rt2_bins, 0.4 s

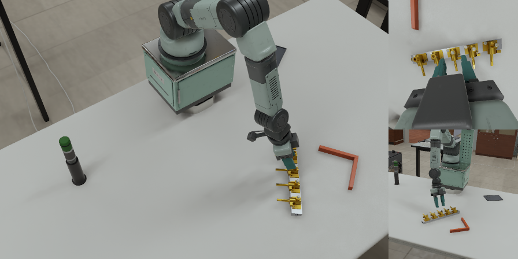R 477 56 89, 24 30 -92, 78 -63 0, 38. Camera 962 -648 1276, -50 35 -79, 57 82 0

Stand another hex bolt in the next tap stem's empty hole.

0 110 140 145 124 131 153 113
